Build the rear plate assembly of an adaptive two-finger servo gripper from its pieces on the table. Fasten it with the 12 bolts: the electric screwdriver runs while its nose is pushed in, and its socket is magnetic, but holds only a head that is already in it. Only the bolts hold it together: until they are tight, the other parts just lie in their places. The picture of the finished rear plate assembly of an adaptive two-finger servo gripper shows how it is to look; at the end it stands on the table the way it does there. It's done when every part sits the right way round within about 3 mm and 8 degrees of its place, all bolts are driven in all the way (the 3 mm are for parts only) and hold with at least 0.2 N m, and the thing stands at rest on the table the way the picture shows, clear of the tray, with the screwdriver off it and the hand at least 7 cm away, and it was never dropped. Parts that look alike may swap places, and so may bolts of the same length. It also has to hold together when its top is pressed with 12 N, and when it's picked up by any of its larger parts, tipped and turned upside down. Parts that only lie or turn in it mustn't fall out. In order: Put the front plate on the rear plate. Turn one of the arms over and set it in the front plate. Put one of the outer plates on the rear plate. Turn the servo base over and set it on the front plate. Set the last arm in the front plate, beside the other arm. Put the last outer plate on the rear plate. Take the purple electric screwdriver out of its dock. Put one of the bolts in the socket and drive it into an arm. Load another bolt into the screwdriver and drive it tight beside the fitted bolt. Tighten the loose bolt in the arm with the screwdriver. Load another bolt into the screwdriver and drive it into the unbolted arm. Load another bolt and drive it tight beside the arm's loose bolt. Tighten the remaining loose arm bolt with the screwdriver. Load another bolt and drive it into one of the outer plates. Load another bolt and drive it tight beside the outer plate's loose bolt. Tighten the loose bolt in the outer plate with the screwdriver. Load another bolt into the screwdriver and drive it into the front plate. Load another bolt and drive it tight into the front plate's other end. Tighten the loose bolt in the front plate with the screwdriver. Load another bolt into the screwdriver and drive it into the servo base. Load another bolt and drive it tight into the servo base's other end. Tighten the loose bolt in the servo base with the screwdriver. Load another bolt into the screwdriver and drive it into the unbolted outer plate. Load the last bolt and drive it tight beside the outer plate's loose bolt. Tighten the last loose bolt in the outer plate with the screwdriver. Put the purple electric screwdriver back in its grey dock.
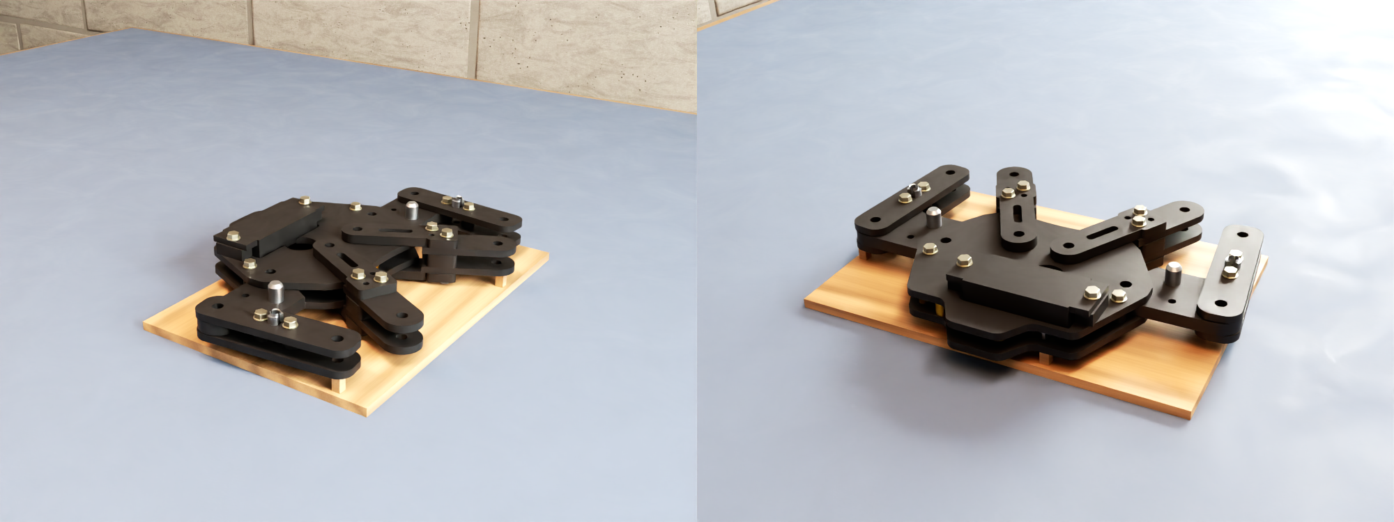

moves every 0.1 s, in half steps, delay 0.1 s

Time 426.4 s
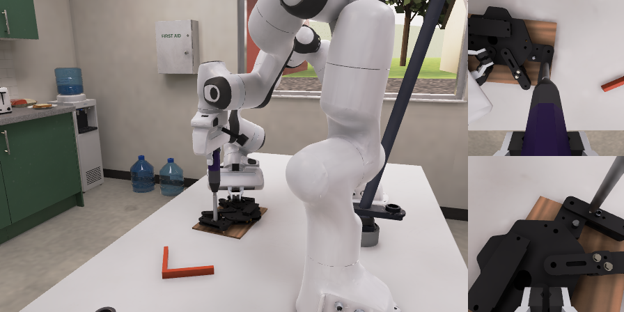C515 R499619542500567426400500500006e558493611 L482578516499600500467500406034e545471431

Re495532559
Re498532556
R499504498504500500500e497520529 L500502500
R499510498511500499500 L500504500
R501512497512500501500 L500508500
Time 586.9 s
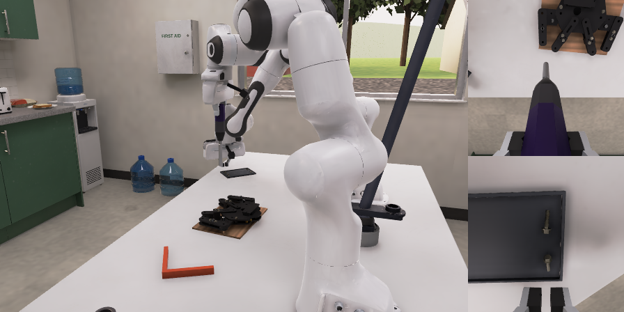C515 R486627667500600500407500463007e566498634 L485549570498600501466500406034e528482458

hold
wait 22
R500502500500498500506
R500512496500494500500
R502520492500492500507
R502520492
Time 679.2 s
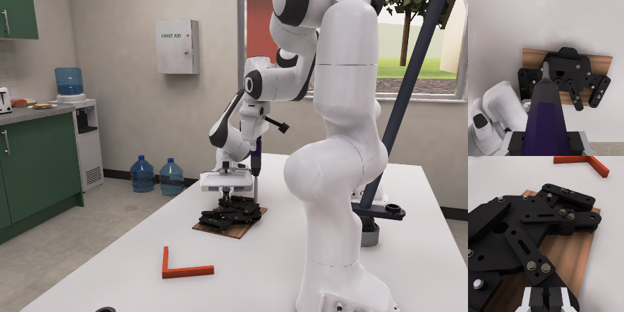C515 R490625560500545411400500499005e557510637 L516575545499600501467500406034e545473441

hold
hold
hold
hold
L500500500
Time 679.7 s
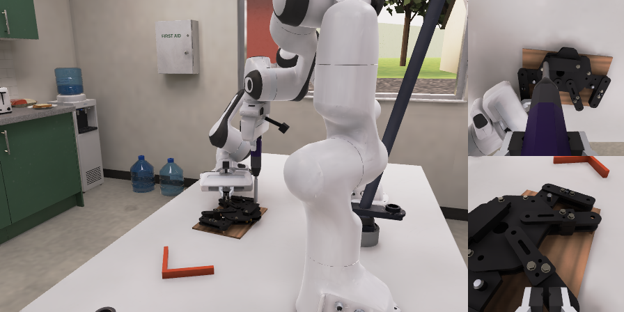C515 R490625560500545411400500499005e557510637 L516575545498600501467500406034e545473441

L500496500
L500494500
hold
L498498501
L499500498
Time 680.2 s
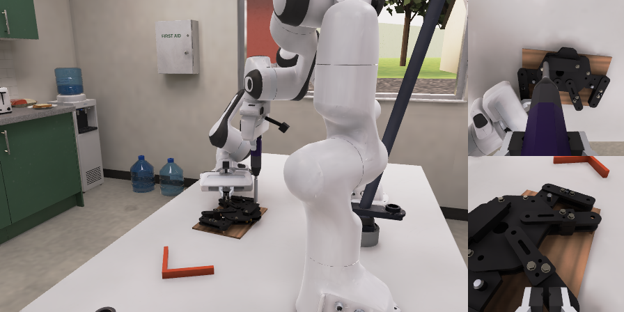C515 R490625560500545411400500499005e557510637 L516574545498600501467500406034e545473441

L499502498
L500502500
L500504500
hold
hold
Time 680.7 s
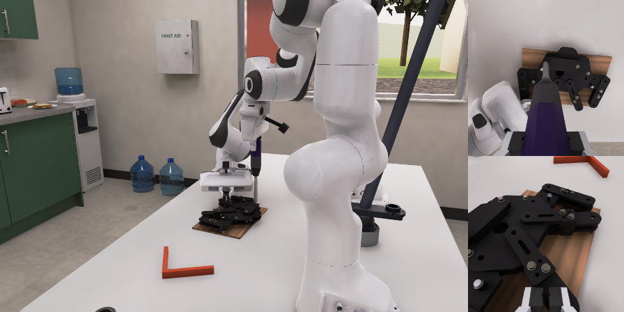C515 R490625560500545411400500499005e557510637 L516575545498600501467500406034e545473441

hold
hold
hold
hold
hold
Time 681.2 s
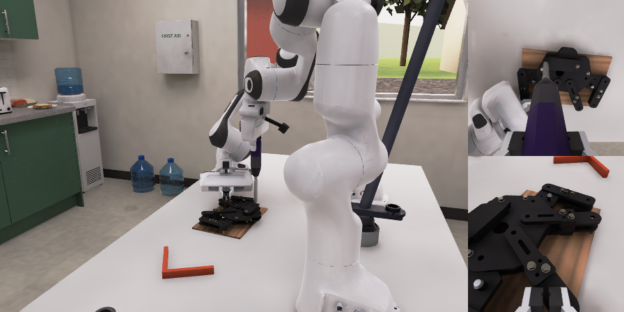C515 R490625560500545411400500499005e557510637 L516575545498600501467500406034e545473441

hold
L500506500
L502508499
L502508499
hold
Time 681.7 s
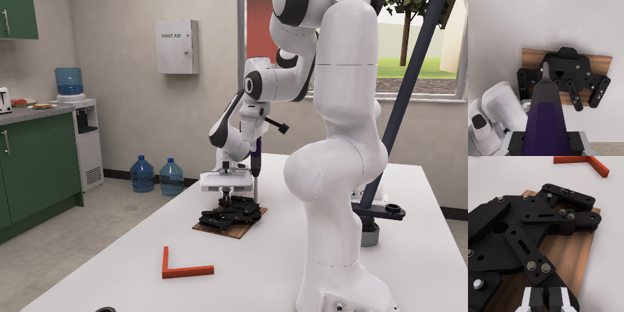C515 R490625560500545411400500499005e557510637 L516575545498600501467500406034e545473441

L500508500
L500506500
hold
hold
hold
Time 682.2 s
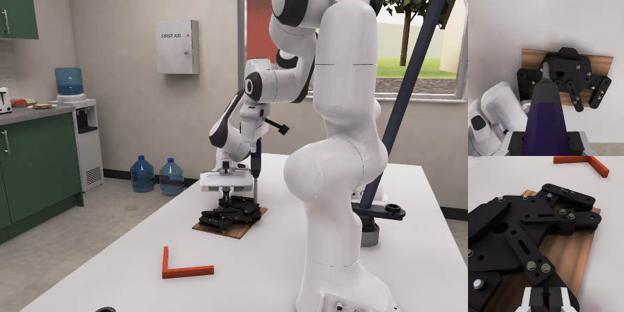C515 R490625560500545411400500499005e557510637 L516576545498600501467500406034e545473441

hold
hold
hold
L499506498
hold
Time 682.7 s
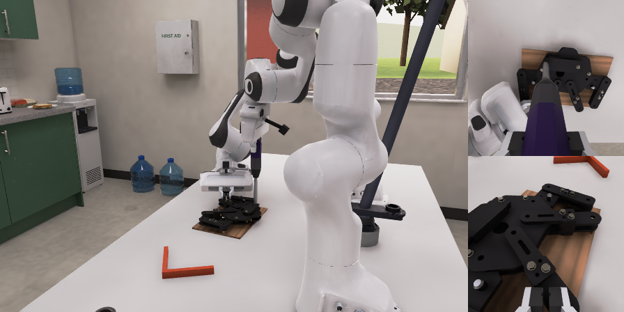C515 R490625560500545411400500499005e557510637 L516576545498600501467500406034e545473441

L500508500
hold
hold
L501506497
L501508497
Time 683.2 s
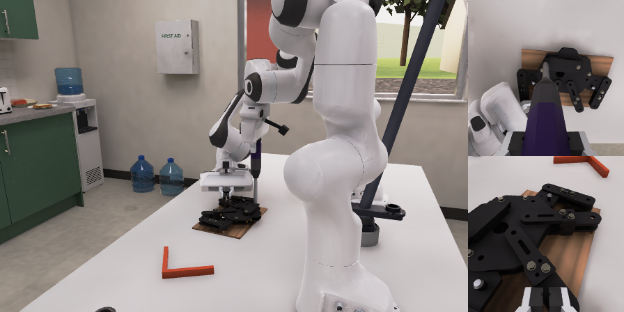C515 R490625560500545411400500499005e557510637 L516576545498600501467500406034e544473442

hold
hold
hold
L500508500
hold
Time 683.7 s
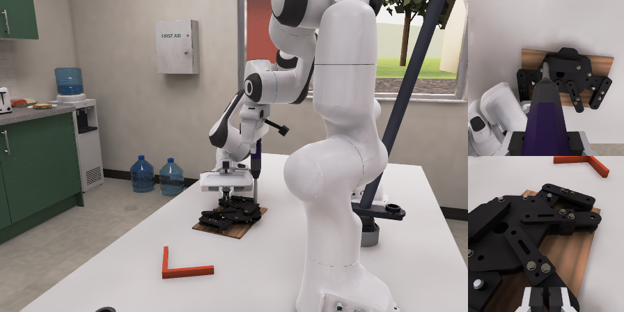C515 R490625560500545411400500499005e557510637 L516577545498600501467500406034e544473442

hold
hold
L501508497
hold
hold
